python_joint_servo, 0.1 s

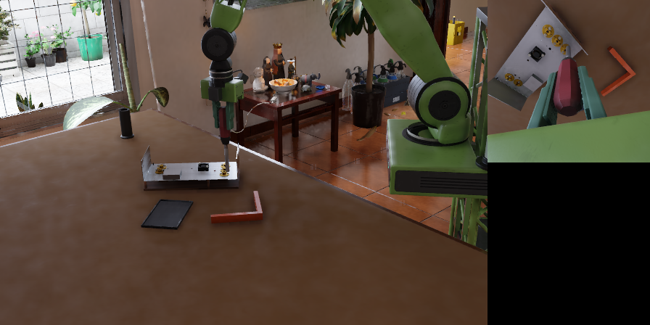R joints -7 29 131 1 20 -64, 632 72 174, 0 0 -100, -94 33 0, 28. Torso joints 631. Base. Camera 256 1571 725, 20 -90 -39, -98 -19 -4
arm.servo_j([-0.123, 0.508, 2.286, 0.009, 0.347, -1.123])
arm.gripper.move(0.028)
torso.move(0.631)
base.move(0.000, 0.000, 0.000)

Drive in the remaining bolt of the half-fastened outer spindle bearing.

arm.servo_j([-0.113, 0.497, 2.280, 0.013, 0.365, -1.139])
arm.gripper.move(0.000)
